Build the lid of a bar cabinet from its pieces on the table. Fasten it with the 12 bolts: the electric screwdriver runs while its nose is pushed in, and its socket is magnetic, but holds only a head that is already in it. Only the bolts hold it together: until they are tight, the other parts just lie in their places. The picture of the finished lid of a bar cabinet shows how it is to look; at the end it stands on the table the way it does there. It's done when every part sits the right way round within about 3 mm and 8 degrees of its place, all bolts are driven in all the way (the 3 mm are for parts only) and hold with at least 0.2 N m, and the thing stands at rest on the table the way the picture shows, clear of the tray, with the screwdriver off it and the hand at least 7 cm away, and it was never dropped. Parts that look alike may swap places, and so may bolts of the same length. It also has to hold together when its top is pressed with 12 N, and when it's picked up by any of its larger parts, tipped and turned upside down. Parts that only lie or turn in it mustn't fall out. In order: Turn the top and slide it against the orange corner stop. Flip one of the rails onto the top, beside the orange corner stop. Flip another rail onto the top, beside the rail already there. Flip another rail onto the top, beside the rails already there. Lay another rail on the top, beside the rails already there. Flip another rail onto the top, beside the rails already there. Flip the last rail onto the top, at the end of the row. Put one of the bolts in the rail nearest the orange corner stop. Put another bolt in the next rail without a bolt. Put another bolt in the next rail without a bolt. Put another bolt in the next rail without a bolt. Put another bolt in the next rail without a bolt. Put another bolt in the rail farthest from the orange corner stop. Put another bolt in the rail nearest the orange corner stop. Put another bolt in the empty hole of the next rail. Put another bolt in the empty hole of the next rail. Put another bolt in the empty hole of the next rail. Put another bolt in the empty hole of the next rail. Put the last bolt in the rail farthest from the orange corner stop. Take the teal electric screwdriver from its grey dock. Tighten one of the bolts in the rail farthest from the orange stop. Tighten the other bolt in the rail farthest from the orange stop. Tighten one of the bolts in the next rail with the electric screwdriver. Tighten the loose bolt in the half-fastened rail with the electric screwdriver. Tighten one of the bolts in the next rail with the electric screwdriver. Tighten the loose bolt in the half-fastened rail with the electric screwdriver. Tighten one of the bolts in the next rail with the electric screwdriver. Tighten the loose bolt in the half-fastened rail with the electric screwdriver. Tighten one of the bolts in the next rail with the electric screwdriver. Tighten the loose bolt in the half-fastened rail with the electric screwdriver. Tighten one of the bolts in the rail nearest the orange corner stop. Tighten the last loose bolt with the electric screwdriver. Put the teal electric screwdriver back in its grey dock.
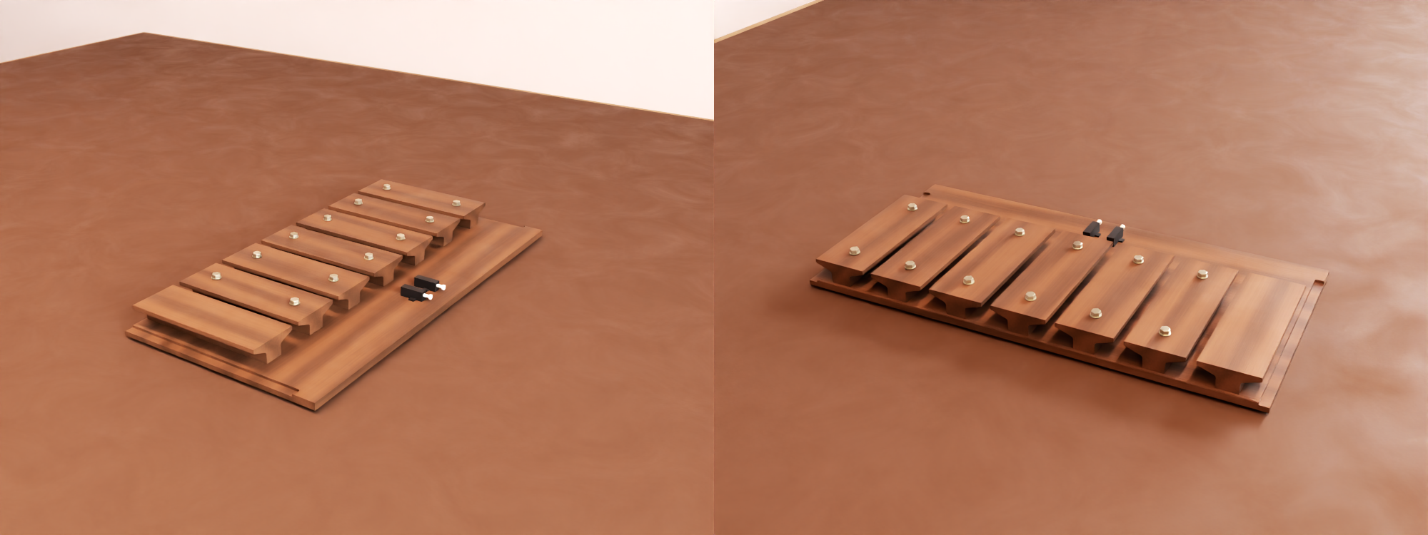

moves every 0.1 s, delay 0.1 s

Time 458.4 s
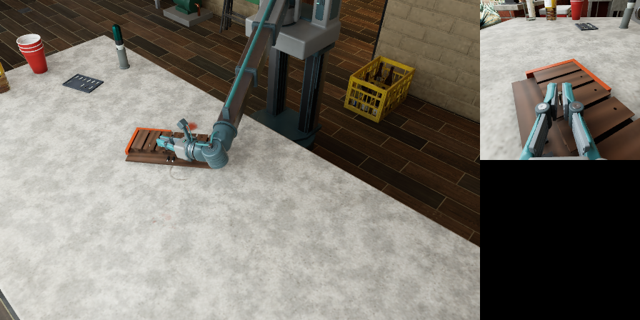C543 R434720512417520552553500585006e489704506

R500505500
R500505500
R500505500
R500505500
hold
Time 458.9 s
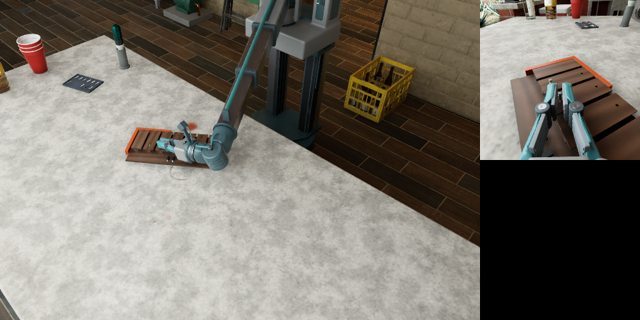C543 R434722512417520552553500585006e489706506

R500502500
hold
hold
hold
hold
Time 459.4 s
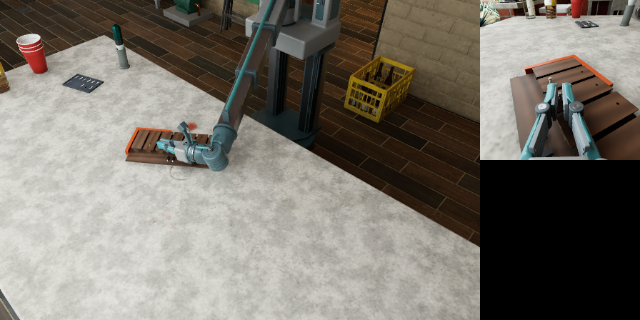C543 R434723512417520552553500585006e489707506

hold
hold
hold
hold
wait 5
R500500500500500500504
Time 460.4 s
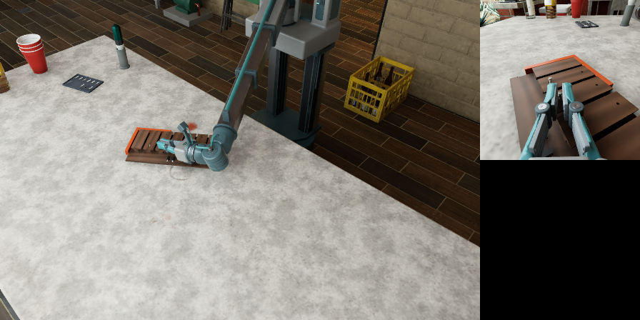C543 R434723512417520552553500585006e489707506

hold
hold
hold
hold
hold
hold
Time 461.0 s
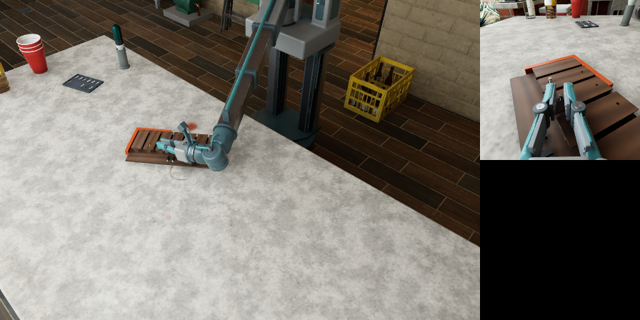C543 R434723512417520552553500585010e489707506

hold
hold
hold
hold
hold
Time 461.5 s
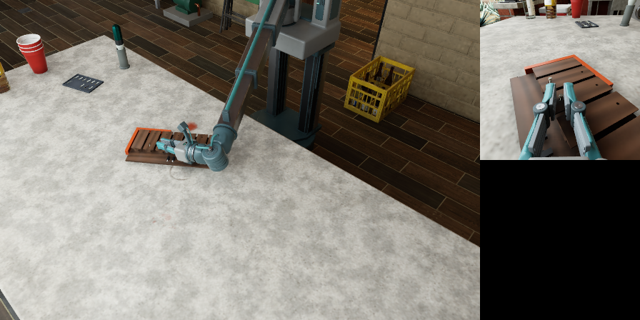C543 R434723512417520552553500585010e489707506

hold
hold
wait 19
R499496500
R499491499
R497486502498500501500
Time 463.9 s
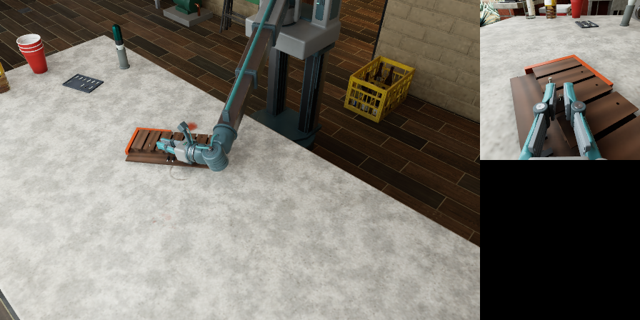C543 R434723512417520552553500585010e489706506

R495485505494501502500
R491487511488503503500
R488490515483504505500
R485493518479505506500
R484495519478506506500
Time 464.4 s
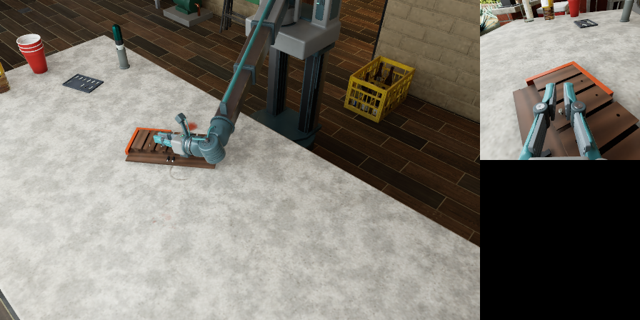C543 R432717515417523552555511583010e486700509

R482496520478507506500
R482496520478508506500
R483497519478508506500
R483498520478508506500
R483498520478508506500
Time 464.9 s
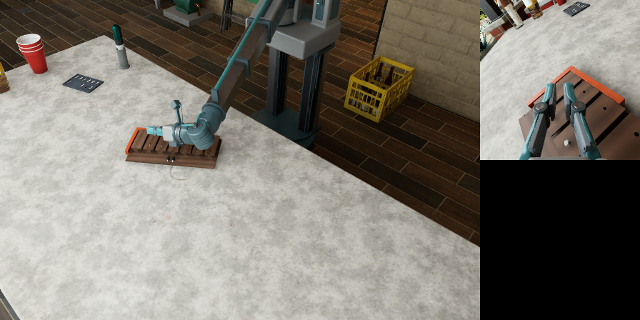C543 R425715523420532551560541569010e479693517

R483499520478509506500
R483499520479509506500
R483499520479510505500
R483499520479510505500
R483498520479511505500
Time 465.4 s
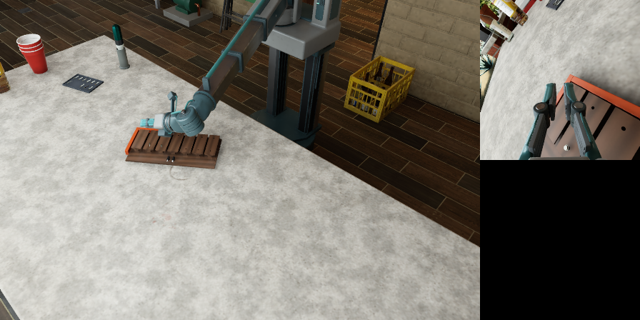C543 R417714532423541550563564544010e471688526

R484499520480511505500
R484500519480511505500
R484500520480512505500
R483500520480512505500
R483500520480513505500
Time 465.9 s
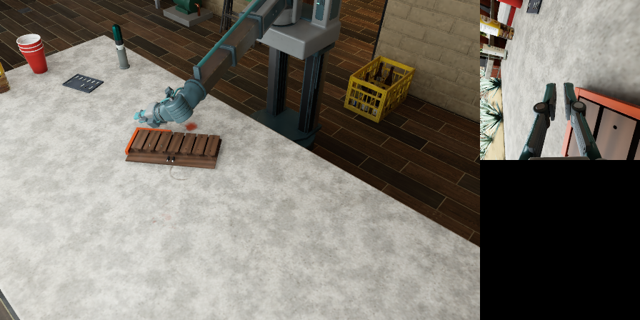C543 R411714541428550548562578512010e463683535

R482500520480513505500
R483500519481513505500
R483500519481514505500
R484500519482514504500
R483500520482515504500
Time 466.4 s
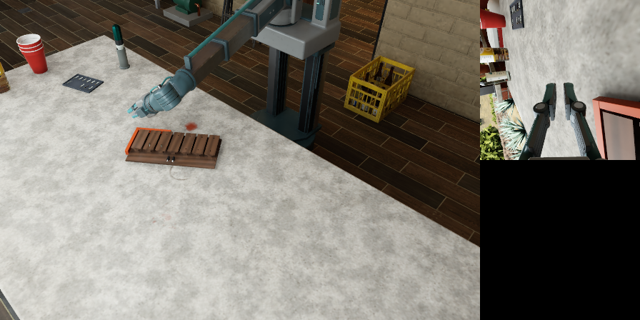C543 R403714549433558546555581478010e454679544

R483500520482515504500
R483500519482515504500
R484500519482515504500
R484500520482516504500
R483500520483516504500
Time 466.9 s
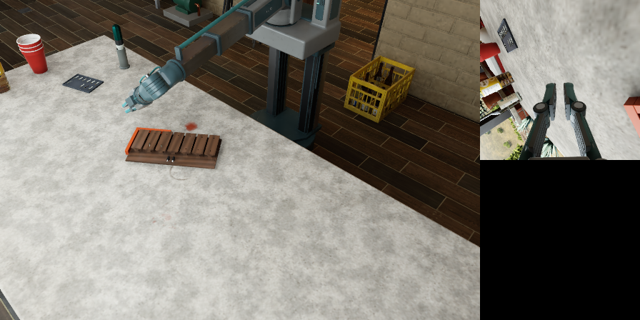C543 R397714558439567543542573446010e445675553

R483500519483517503500
R483501519484517503500
R484501519484517503500
R483501520484518503500
R483500520484518503500
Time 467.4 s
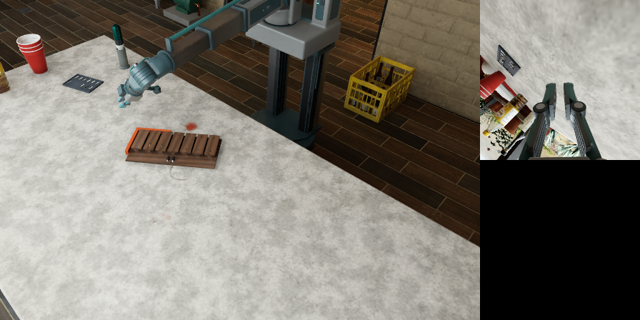C543 R390715566446574540522558422010e436672562

R483500520484518502500
R483500519485518502500
R483500519485519502500
R483500520486519502500
R484501520486519502500
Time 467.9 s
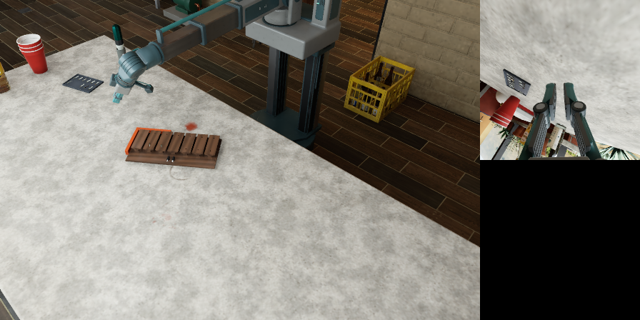C543 R383715574453581536497539408010e426669572

R483501520487519502500
R484502519487520501500
R483502519487520501500
R483502519487520501500
R483502520487521501500
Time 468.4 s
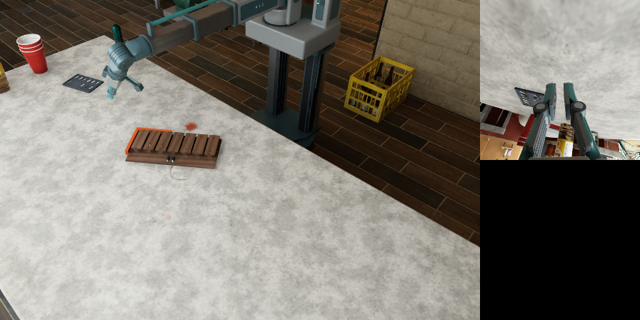C543 R376716582461587532469520407010e416666581

R483502519488521501500
R483502519489521500500
R483501519489521500500
R484501519489521500500
R484501519489522500500
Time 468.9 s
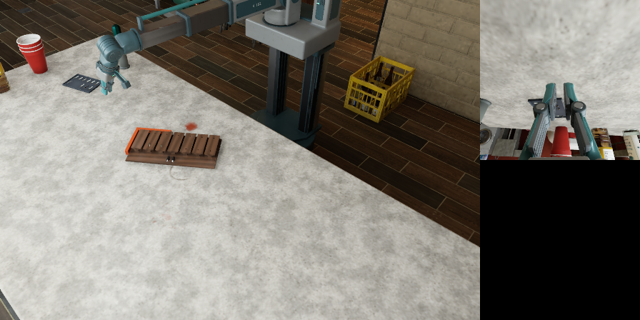C543 R369717590470591527442505419010e406665590

R484502519490522500500
R483502519491522499500
R483502520491522499500
R483502520491522499500
R483502520491522499500
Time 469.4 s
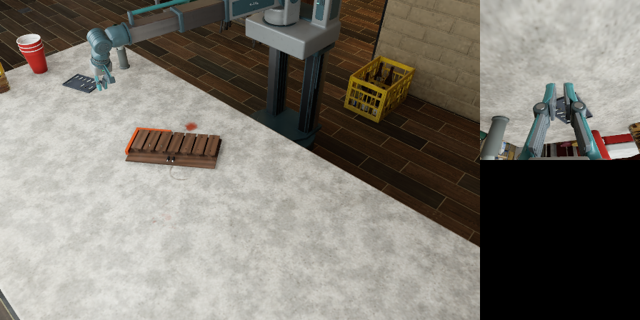C543 R362717598478595522419495441010e396664599

R483503520492522498500
R484503520492522498500
R484503520493523498500
R484503519493523498500
R484503518494523498500
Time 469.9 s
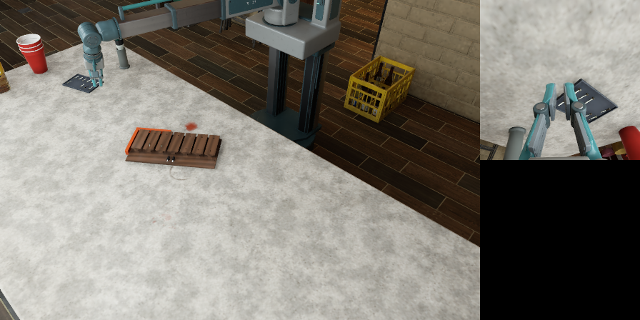C543 R355718607487598515404491475010e383663611

R483503519494523497500
R484503519494523497500
R484503519495523497500
R484504519495523497500
R483504518495523496500
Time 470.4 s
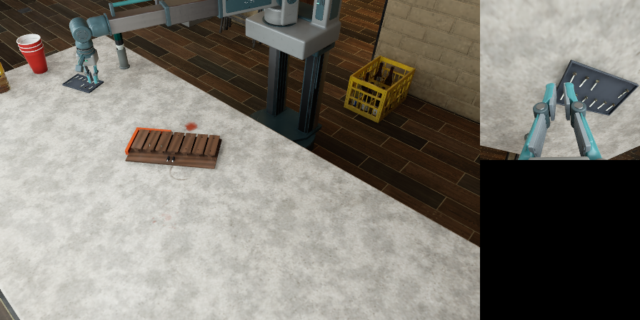C543 R348719614494599510400494506010e374663619

R483505519496523496500
R483507519496522496500
R486510516498518497500
R491513511498513498500
R495511506
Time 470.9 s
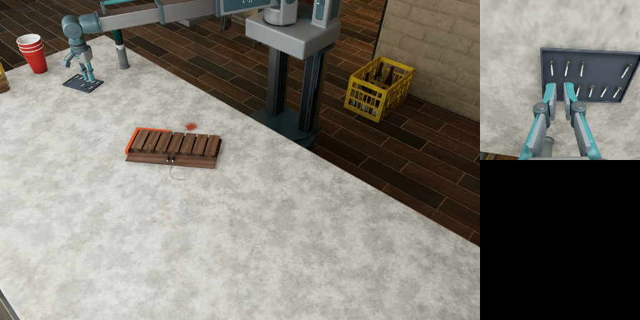C543 R341722622502600505407500537010e363665628

R498507503
R499503501500501500500
R500501500
hold
hold
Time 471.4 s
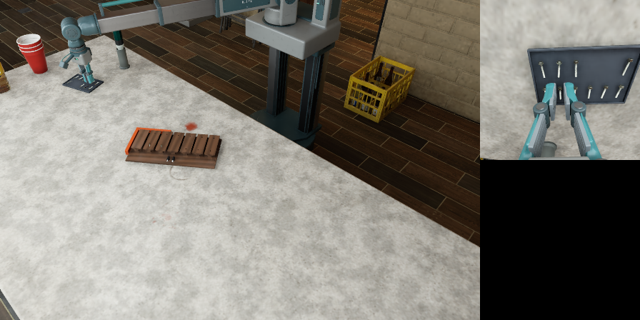C543 R340725623504600504410501543010e361668630

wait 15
R500502500
R500504500
R500506500
R500506500
R500506500
R500505500
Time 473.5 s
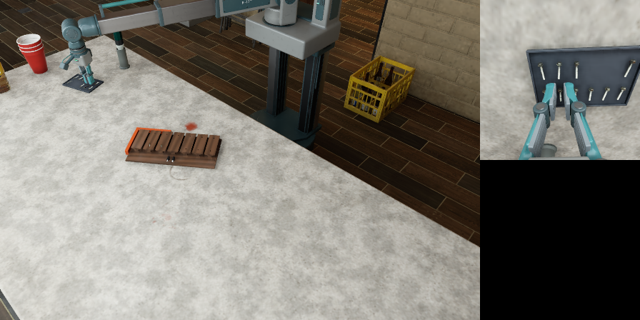C543 R340726623504600504410502543010e361669630

R500504500
R500503500
R500502500
R500502500
R500502500
